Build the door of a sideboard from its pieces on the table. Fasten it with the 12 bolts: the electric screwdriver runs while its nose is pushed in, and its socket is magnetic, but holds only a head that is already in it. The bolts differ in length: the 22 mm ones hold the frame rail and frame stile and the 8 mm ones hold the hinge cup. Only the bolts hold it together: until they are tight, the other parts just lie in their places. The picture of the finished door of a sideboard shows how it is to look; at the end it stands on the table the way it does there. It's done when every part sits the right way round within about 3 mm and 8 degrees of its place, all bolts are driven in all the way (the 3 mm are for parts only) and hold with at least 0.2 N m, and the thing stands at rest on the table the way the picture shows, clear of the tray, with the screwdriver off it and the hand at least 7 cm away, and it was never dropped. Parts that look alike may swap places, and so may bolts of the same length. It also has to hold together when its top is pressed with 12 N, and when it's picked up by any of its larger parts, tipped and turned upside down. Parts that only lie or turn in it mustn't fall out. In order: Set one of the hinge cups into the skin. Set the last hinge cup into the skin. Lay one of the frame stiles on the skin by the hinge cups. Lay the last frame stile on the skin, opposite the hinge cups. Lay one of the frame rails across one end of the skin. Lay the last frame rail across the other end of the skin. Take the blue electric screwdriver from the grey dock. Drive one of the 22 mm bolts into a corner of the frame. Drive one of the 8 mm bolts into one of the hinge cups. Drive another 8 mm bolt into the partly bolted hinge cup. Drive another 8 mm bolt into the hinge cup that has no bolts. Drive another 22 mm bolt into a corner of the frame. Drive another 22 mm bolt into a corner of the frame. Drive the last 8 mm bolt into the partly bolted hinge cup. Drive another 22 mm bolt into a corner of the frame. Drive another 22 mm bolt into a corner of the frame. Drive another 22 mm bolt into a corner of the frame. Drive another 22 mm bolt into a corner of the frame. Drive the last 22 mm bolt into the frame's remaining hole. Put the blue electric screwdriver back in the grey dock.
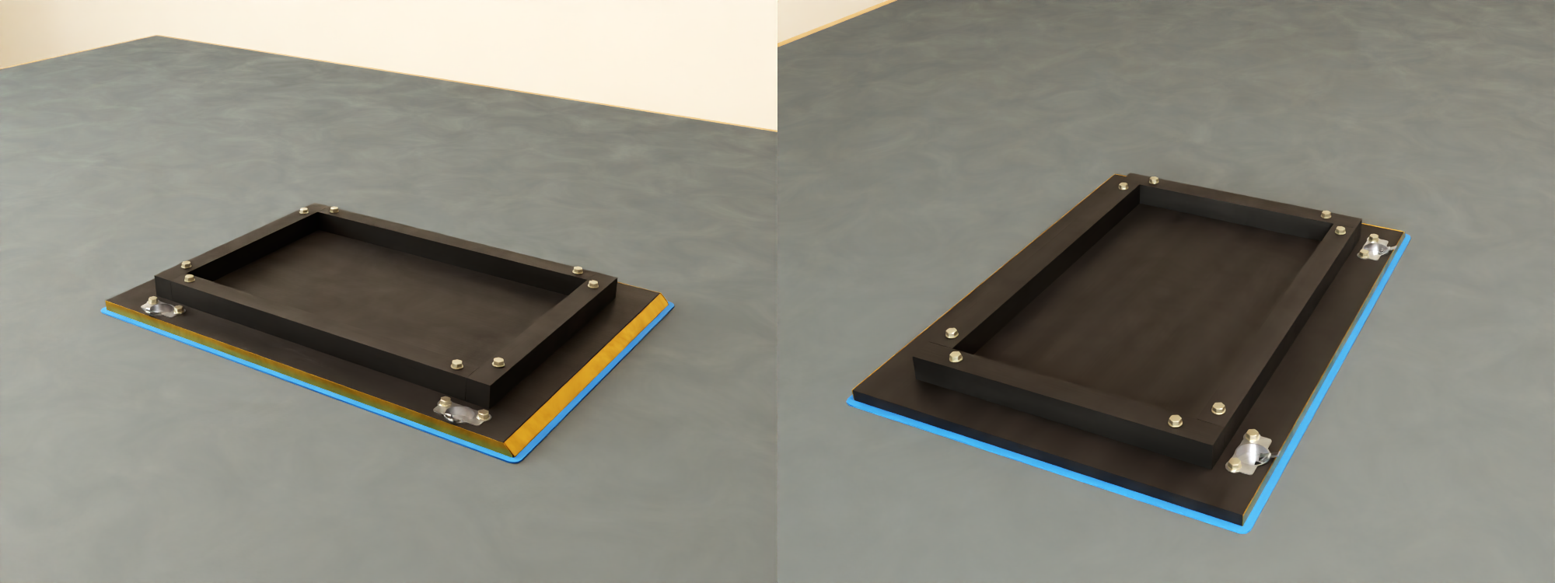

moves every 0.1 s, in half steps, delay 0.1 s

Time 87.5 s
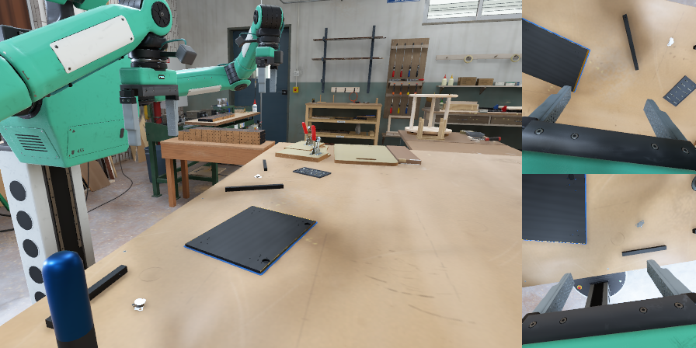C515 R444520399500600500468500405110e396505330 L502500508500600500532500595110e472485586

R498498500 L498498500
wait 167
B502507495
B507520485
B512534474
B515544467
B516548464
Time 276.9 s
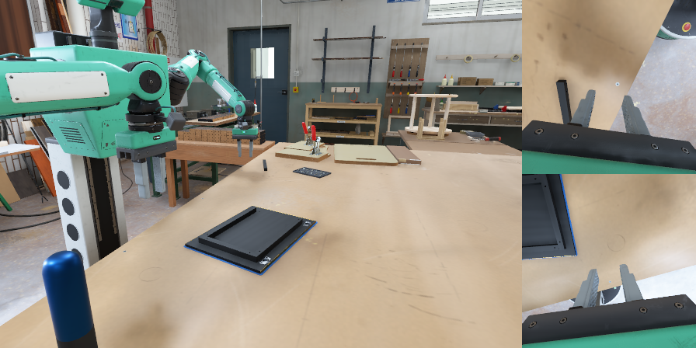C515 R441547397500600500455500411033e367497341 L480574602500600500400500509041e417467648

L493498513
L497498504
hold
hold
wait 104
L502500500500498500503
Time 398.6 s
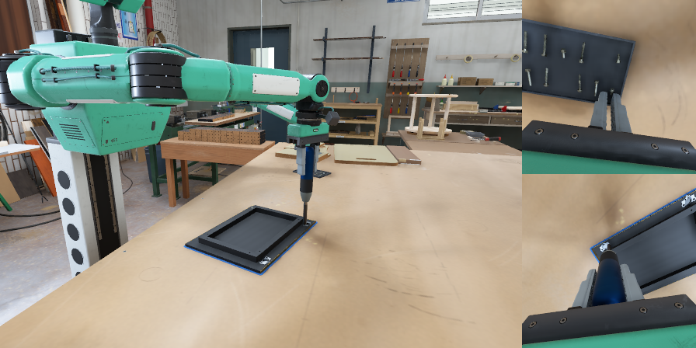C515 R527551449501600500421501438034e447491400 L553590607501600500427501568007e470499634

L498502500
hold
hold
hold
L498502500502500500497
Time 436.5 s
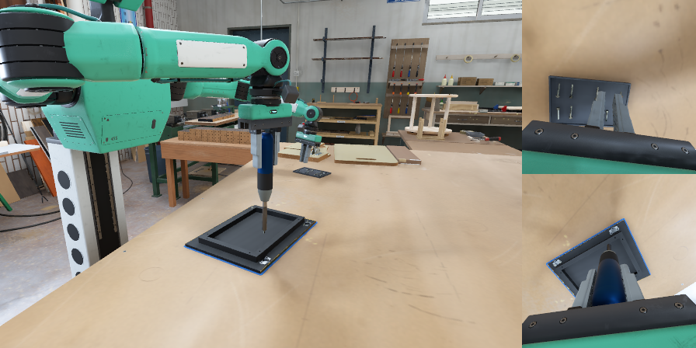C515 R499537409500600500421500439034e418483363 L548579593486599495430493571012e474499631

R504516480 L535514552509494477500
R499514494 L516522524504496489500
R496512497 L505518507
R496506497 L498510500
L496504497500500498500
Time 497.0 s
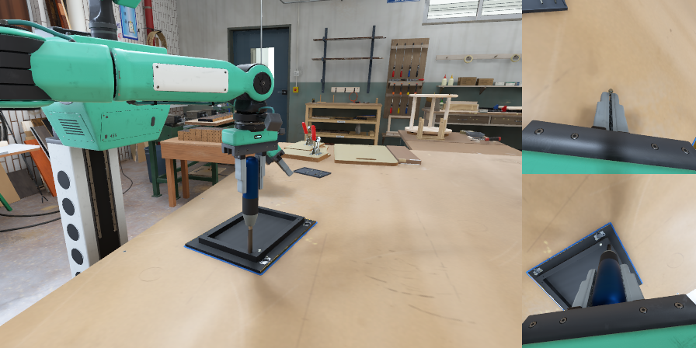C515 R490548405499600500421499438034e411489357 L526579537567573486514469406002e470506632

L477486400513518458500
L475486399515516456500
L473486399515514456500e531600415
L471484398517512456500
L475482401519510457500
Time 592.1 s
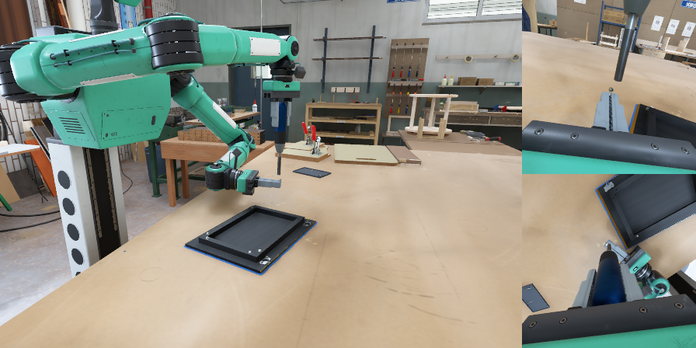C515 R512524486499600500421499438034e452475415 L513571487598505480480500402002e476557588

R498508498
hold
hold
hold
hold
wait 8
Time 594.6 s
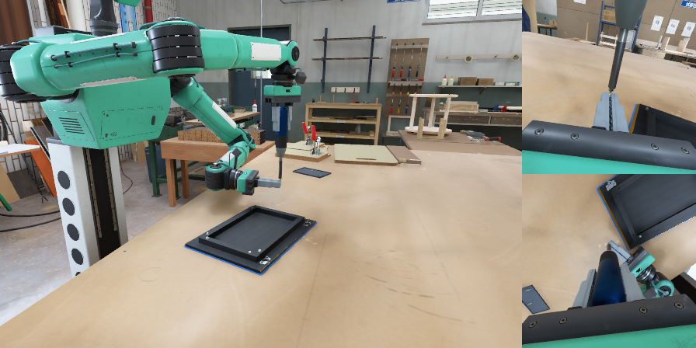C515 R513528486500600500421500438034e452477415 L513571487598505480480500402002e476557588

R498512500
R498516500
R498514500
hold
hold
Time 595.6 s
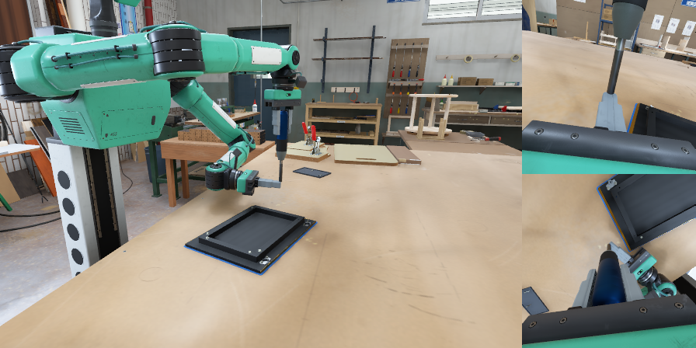C515 R513530486500600500421500438034e452478416 L513571487598505480480500402000e476557588

hold
hold
L498498500
hold
hold
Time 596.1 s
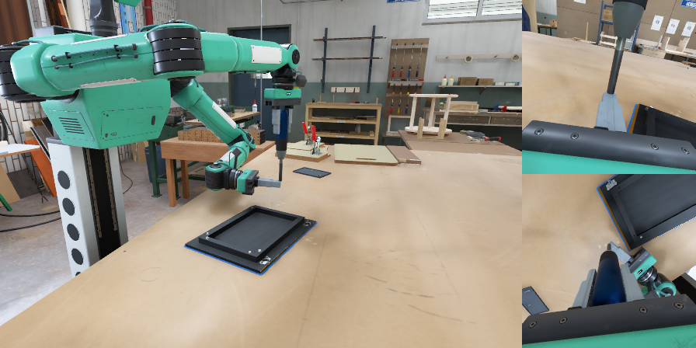C515 R513530486500600500421500438034e452478416 L513571486598505480480500402000e476557588

hold
L498498500500500500514
L498498500500500500512
hold
hold
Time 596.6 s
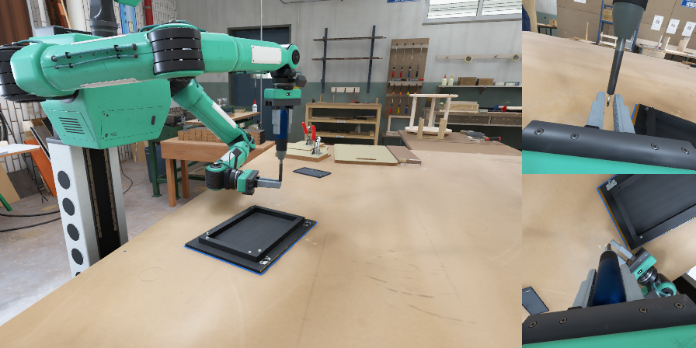C515 R513530486500600500421500438034e452478416 L513571486598505480480500402012e476557588

L494498499
L489500502
L483500505
L476498509
R498494498 L476498520497500505500
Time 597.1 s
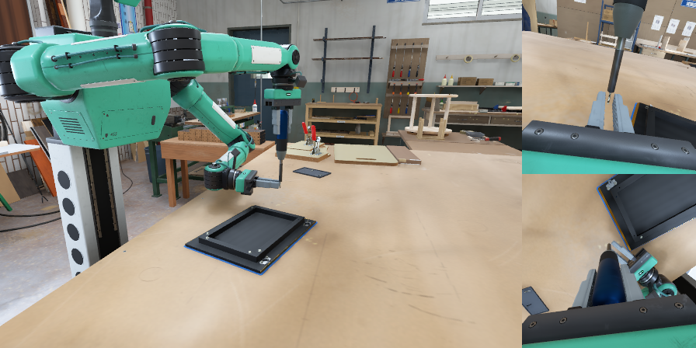C515 R513530486500600500421500438034e452478416 L511571487598505480480500402012e475557588

R498492498 L500504549490498520500
R500490498 L527508577483496535500
R500488498 L543510592480496541500
R499488496 L544510597479494543500e501408596
R490492490 L544506595479490543500
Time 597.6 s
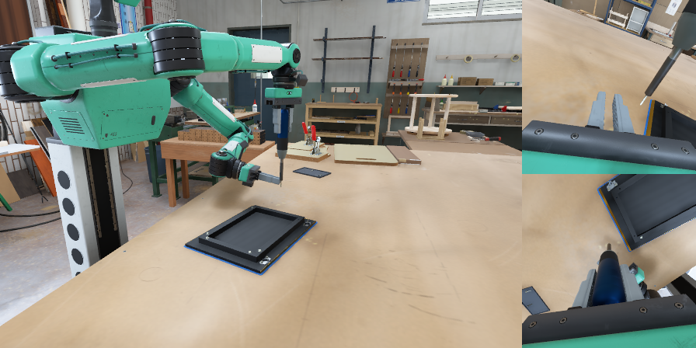C515 R514529486500600500421500438034e452477416 L516574506594529480485482403012e474542610

R479494484 L545504593482486541500
R470498478 L542506596484486542500
R464500474 L540508598483484544500
R461500472 L540506596483482544500
R461500470 L539504591485482542500
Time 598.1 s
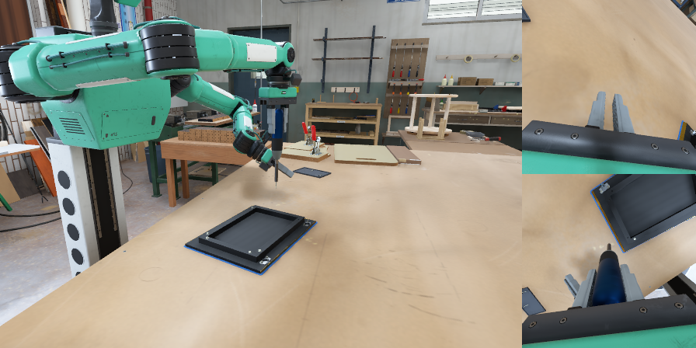C515 R508529482500600500421500438034e450477408 L528576530579559484506466406012e471519627

R461502470 L538506593488480540500
R461502472 L538506595490478541500
R466504475 L538502595492476541500
R473508480 L538500597492474541500
R482508488 L536502595494474542500
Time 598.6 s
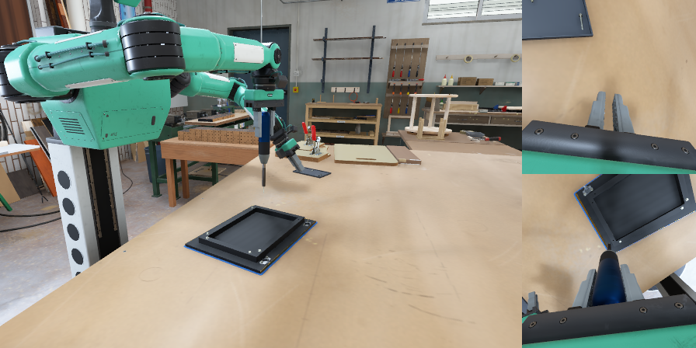C515 R498530474500600500421500438034e446478397 L540578556554584489539464415012e466498636

R491508496 L536504597496474540500
R496506499 L536504595498472540500
R498506500 L536504595500472539500
R498504500 L536502593500472539500
R498504498 L533500582503472535500
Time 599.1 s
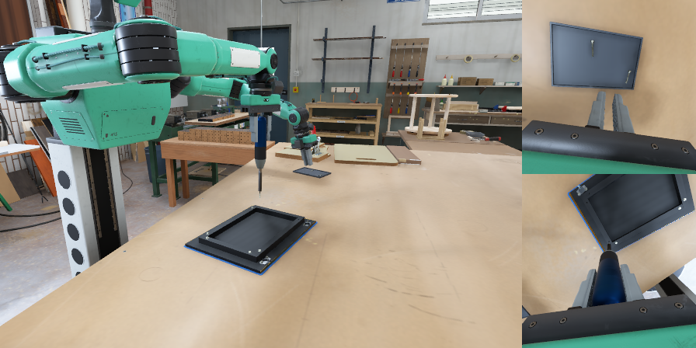C515 R496534473500600500421500438034e445480395 L552579583520598496570483430012e467498635

R496502497 L521510557505480525500
L510518531504490513500
R496496499 L502518513503496505500e515512487
L497512504
hold
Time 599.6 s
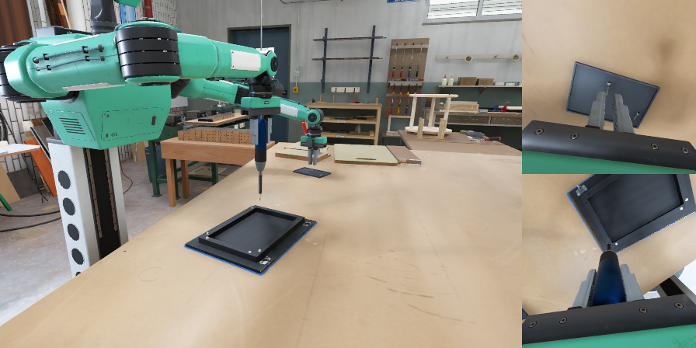C515 R497535473500600500421500438034e445481395 L558583596500600500581500442012e473505630

hold
hold
hold
R496496499
hold
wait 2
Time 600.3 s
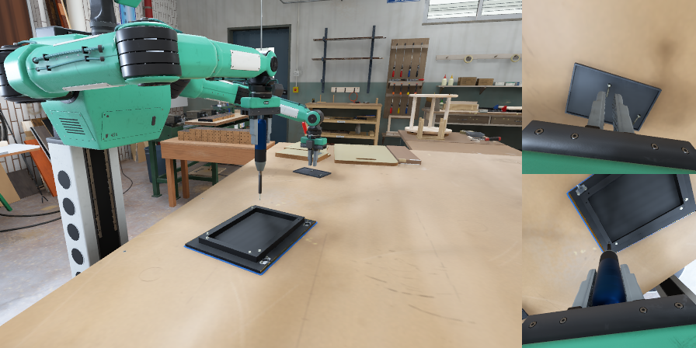C515 R496535473500600500421500438034e445481395 L558584596500600500581500442012e474505630

hold
hold
hold
R498504502
R495514503
R495520503
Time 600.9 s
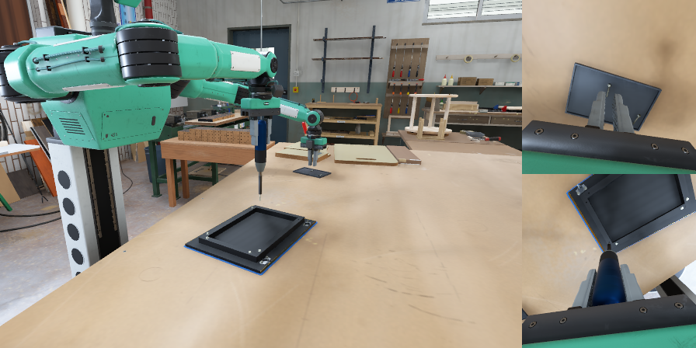C515 R496536473500600500421500438034e445481395 L558584596500600500581500442012e474505630

R496520501
R496514501
R496506499
R496500499
R498498500
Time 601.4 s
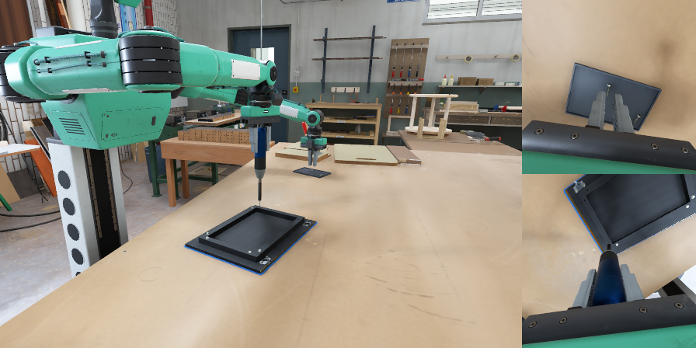C515 R496541474500600500421500438034e445484395 L558584596500600500581500442012e474505630

R498498500
hold
R498498500
hold
R496498499
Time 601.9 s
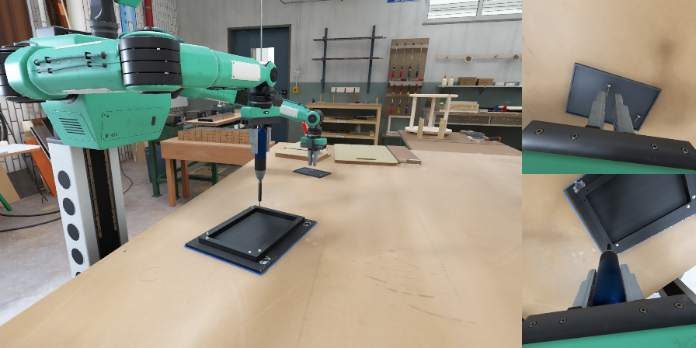C515 R496542474499600500421499438034e445484396 L558584596500600500581500442012e473505630

R496498499
hold
hold
R498496500
hold
hold
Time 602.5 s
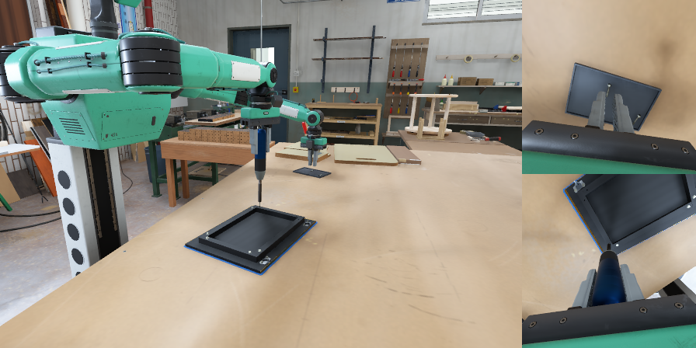C515 R496542474500600500421499438034e445485396 L558584596500600500581500442012e473505630

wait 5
R496496499 L496498499
R496502499 L496504499
R496508499 L496514499
R496508499 L495526497500498500500
R496504499 L493530496
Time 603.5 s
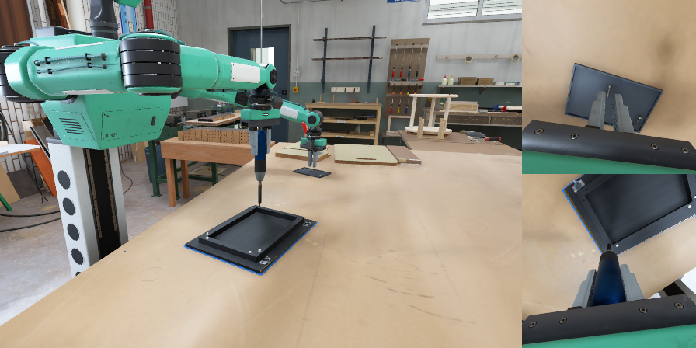C515 R496544474500600500421500438034e445485396 L558586596500600500581500442012e474506629

R496502499 L495522497
R496500499 L496512499
R496502499
R498506500
R498510500
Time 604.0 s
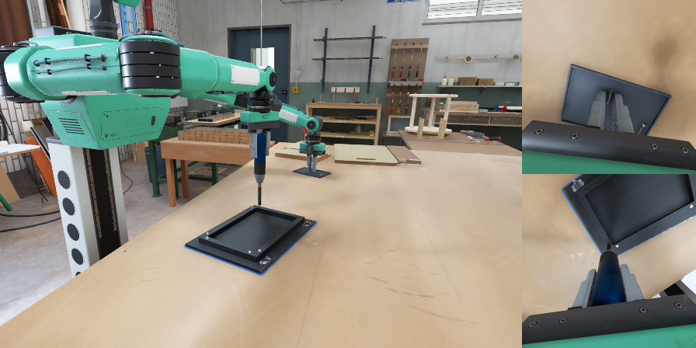C515 R496545474500600500421500438034e445486395 L557591596501600500582500443012e474508629

R498512500
R498510498
hold
hold
R498508500
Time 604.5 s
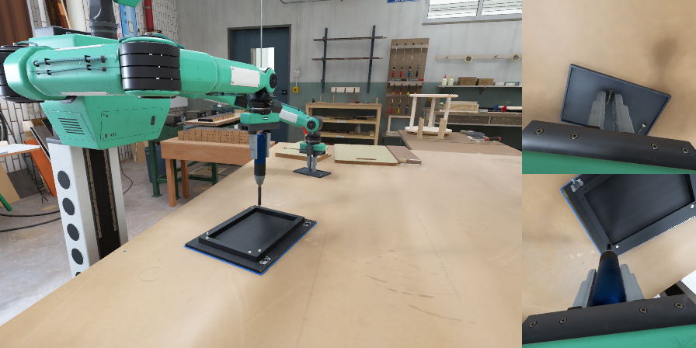C515 R496546474500600500421500438034e445487396 L557591596501600500582500443012e474508628

hold
hold
L496504499500500500496
hold
L498504500500500500497
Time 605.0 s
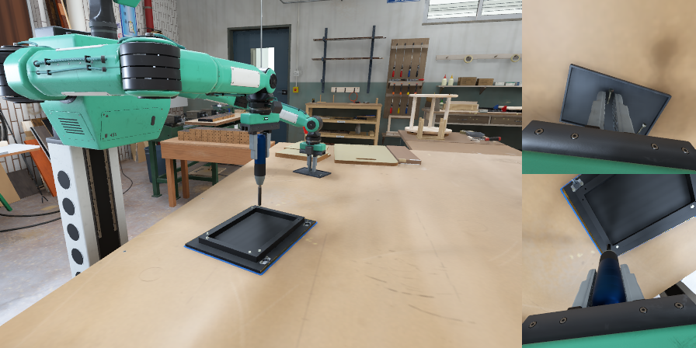C515 R496546474500600500421500438034e445487396 L557591596500600500582500443008e474508629

hold
L500504498500500500497
hold
hold
hold
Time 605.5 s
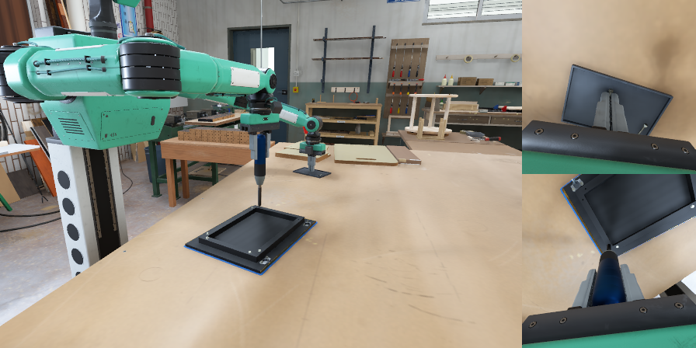C515 R496546474500600500421500438034e445487396 L557591596500600500582500443001e474508629

hold
hold
hold
hold
hold
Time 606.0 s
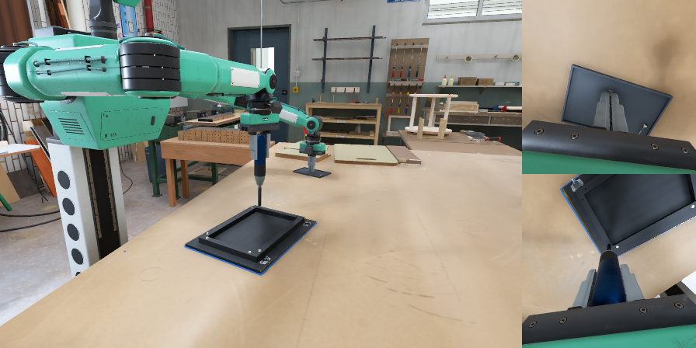C515 R496547474500600500421500438034e445487396 L557591596500600500582500443001e474508628

hold
hold
hold
L500500498
R498508500 L500496498
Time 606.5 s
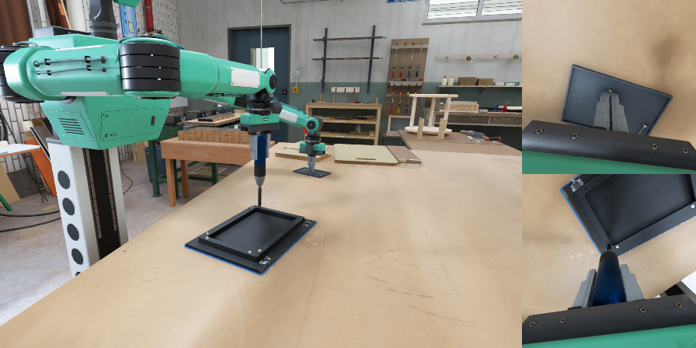C515 R496547474500600500421500438034e445487396 L557591596500600500582500443001e474508628

L501484496
R498508500 L499466496
L492462480500506492500
L481470453498514481500
L473482429497522473500
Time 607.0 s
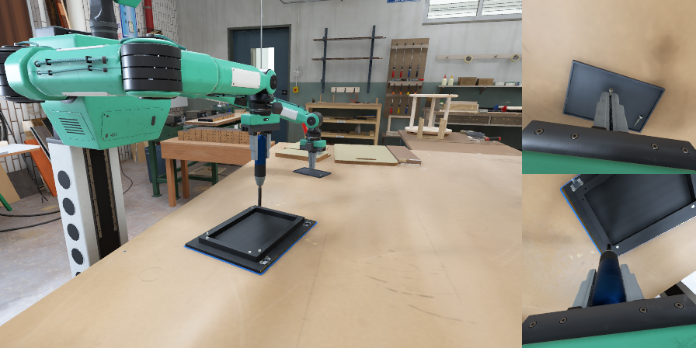C515 R496547474499600499421499438034e445487396 L557586594502600500581498441002e473505630

L467490412496526467500
L462492405497528463500
L462490407500528461500
L464488407502526462500
L466490405504526462500
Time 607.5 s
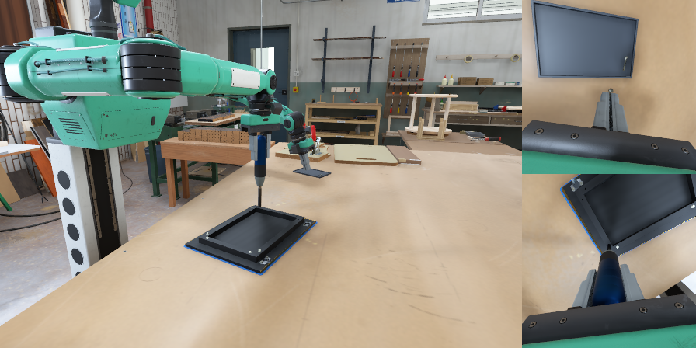C515 R496547474500600500421499438034e445487396 L548582571533594494560474424002e467498635

L466488404506526462500
R498508500 L466486404508524461500
L466484405508524461500
L464488403510522459500
L464488403513520458500
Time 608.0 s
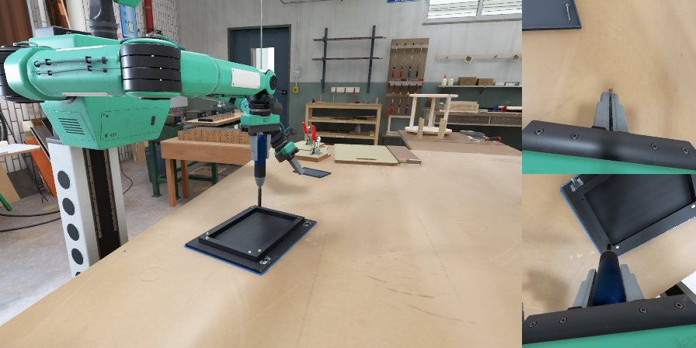C515 R496547474500600499421499438034e445487396 L538579545562577487528462412002e469506633

L464488407515518458500
L463486409515518458500
L461486409516516458500
L461486409516514458500e516590430
R498508498 L461488409519512457500
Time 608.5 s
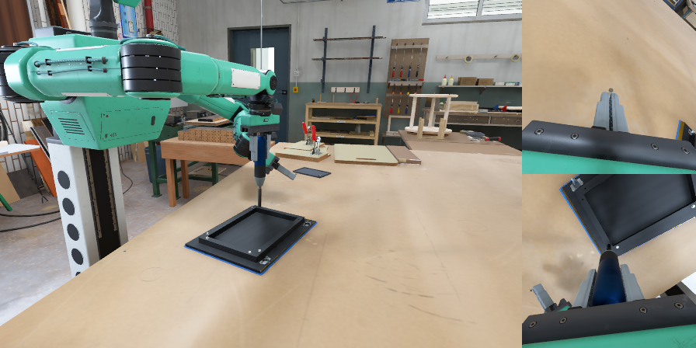C515 R496547474500600499421499438034e446487396 L527576520585550482497470405002e473530620

L462488407519510457500
L460490406518508459500
L462488415518506461500
L467488430517504467500
L476490448511502476500
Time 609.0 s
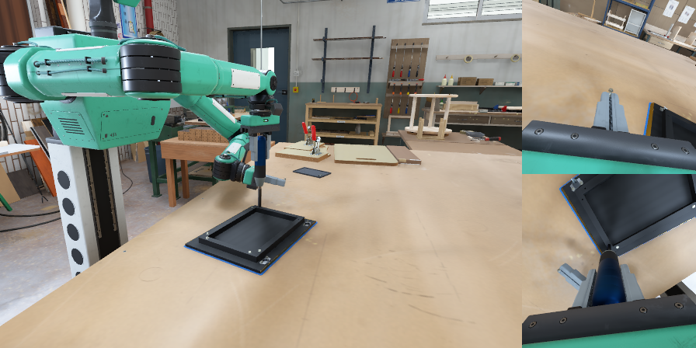C515 R496547474499600500421500438034e445488396 L516573495597517480481491402002e475553597

L484492466507502485500e505514464
L489496482504502493500
R498508500
hold
hold
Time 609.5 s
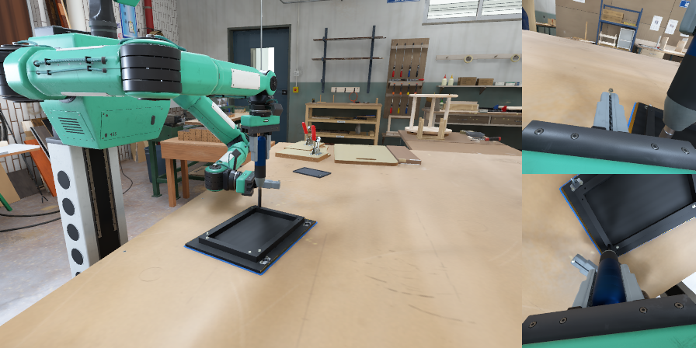C515 R496548474499600500421499438034e446487396 L512572486598505479479499402002e475558589

R500508500
hold
R498508500
hold
hold
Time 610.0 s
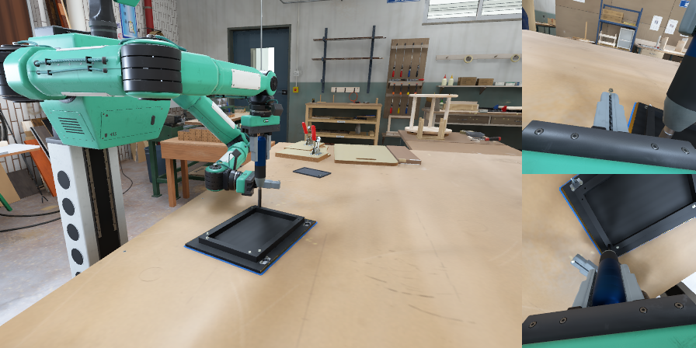C515 R496548474499600500421499438034e446487396 L512572487598505479479499402002e475558589

R498508500
hold
hold
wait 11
R498504500
R498498500
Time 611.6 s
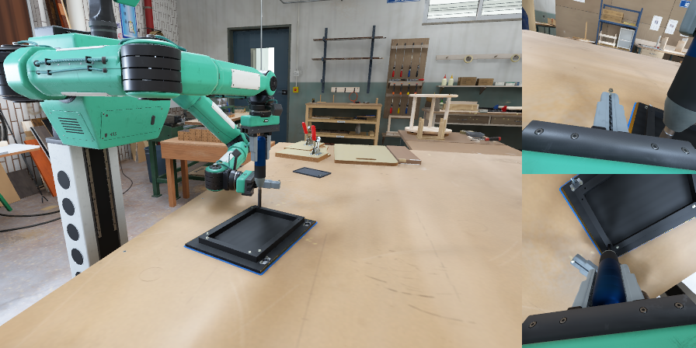C515 R496548474499600499421499438034e446487396 L512572487598505479479499402002e475558589

R498488500
R498476500
R504460503
R512440511
R526436524
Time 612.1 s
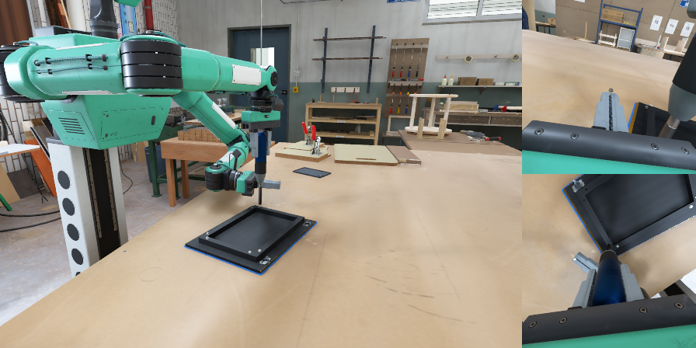C515 R497543474500600500421500438034e446485396 L513572486598505479479499402002e475558589

R545434538
R555434544
R556434544 L498498500
R542456533
R525484519
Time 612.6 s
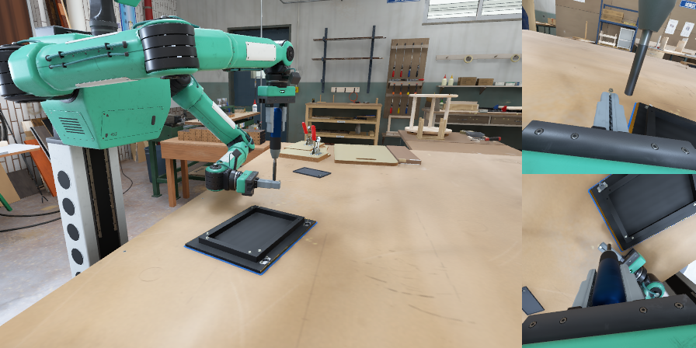C515 R510526484499600500421499438034e451476411 L513572487598505479479499402002e475558589

R511502508
R502508500
hold
hold
R496496499
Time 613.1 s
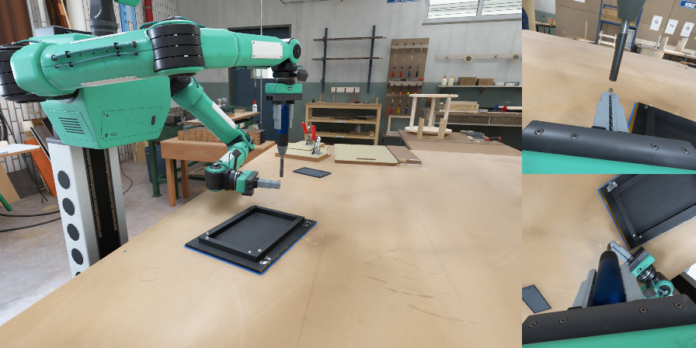C515 R514526486500600500421500438034e452476416 L513572486598505479479499402002e475558589

hold
hold
R496496499
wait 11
R496496499
R492500500
R490504500
R490506500
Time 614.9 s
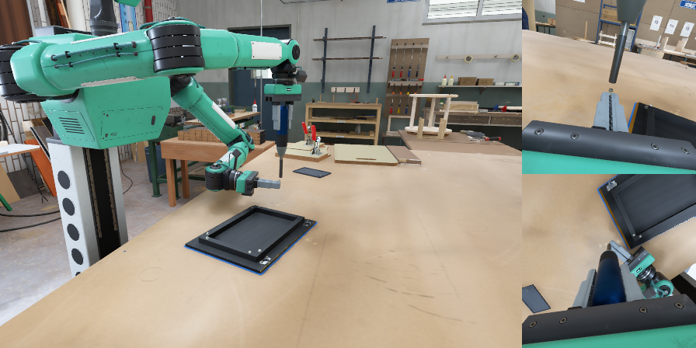C515 R513527487500600500421500438034e452476416 L513572487598505479479499402002e475558589

R492504498
R494502499
R496502499
R498508500
R498512500
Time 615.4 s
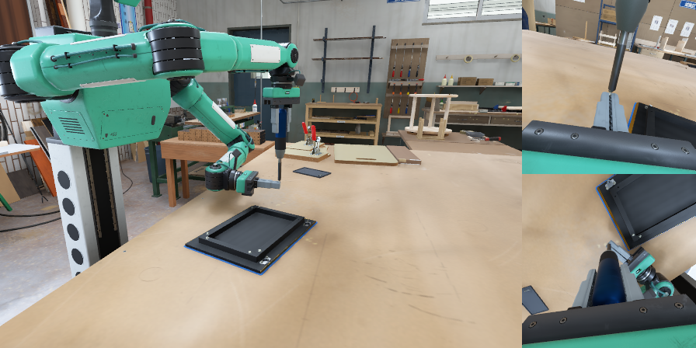C515 R512529487500600500421500438034e452478415 L513572487598505479479499402002e475558589

R498514500 L498494500500500498500
R498514500
R498510500
hold
hold
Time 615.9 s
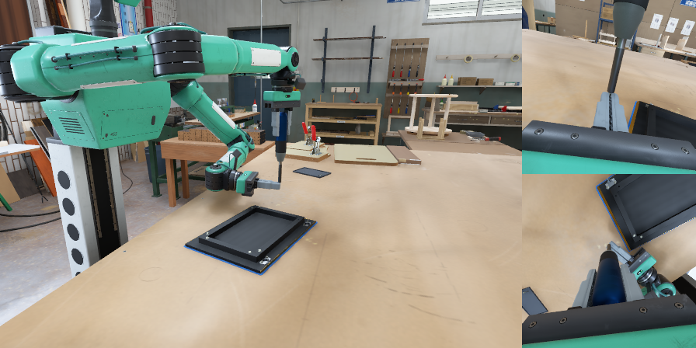C515 R513531487499600500421499438034e452479415 L513572487598506479479500402001e475558589

R496502499
R496494499
R494490499
hold
hold
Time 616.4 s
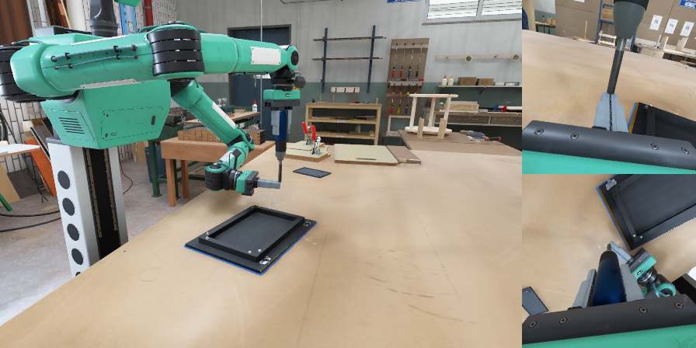C515 R512530487500600500421500438034e452478415 L513572487598505479479499402001e475557589

hold
hold
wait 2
L498496500500500498515
L498498500500500500507
hold
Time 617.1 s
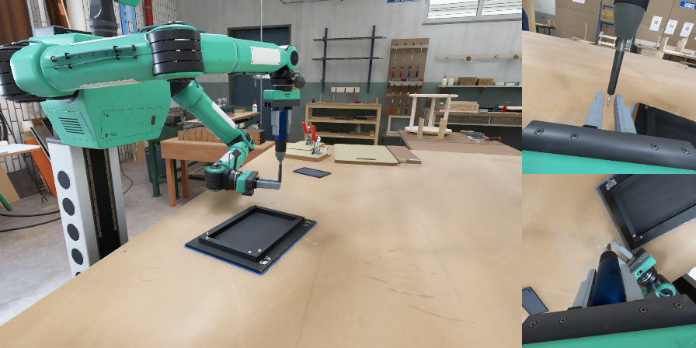C515 R512531486500600500421500438034e452478415 L513572487598505479479500402017e475557589

R498494500
R498496500
L494498501
L487496502
R498494498 L480494506
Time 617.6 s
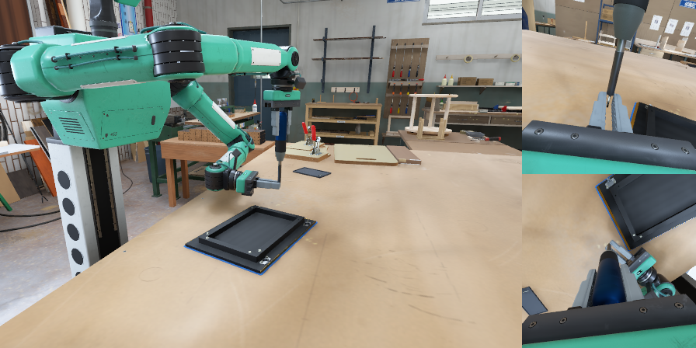C515 R512531487499600500421499438034e452479415 L512572487598505479479499402009e475557589

R498492498 L473494511
R501490496 L489500533495498513500
R503488495 L520506561487496532500
R503486495 L545508580481494543500
R506488489 L554510586481492545500e507418585
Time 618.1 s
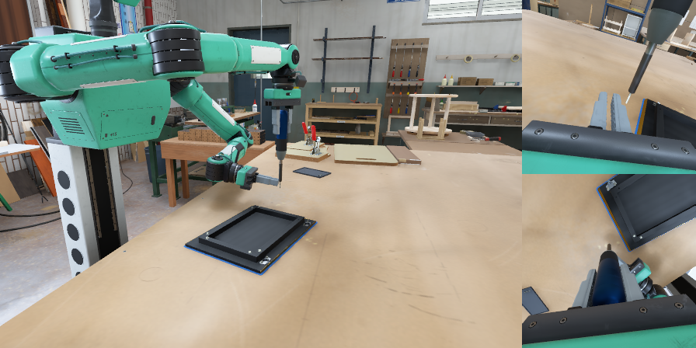C515 R513529486500600500421500438034e452478415 L513572497596520480481490402007e474554597

R507492475 L554510584483490545500
R510496459 L554508584482488547500
R512500449 L552506586484488548500
R515500444 L551506590485484546500
R515500444 L549506589487482546500
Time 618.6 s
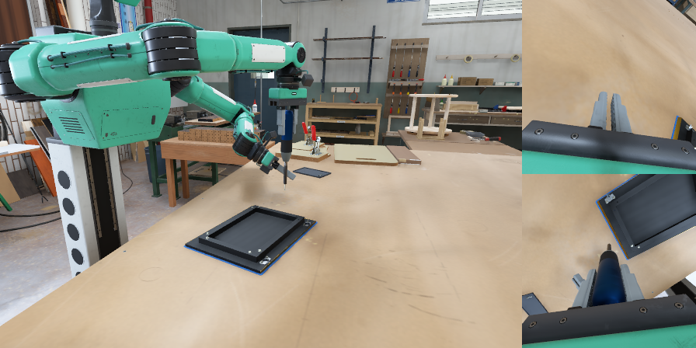C515 R517529477500600500421500438034e451478411 L530576521580557483501470405007e474530619

R515498444 L548506587489482547500
R515496444 L548504587489478547500
R515496444 L544504584491476545500
R512500449 L544502584493476545500
R509504455 L548500587495476546500
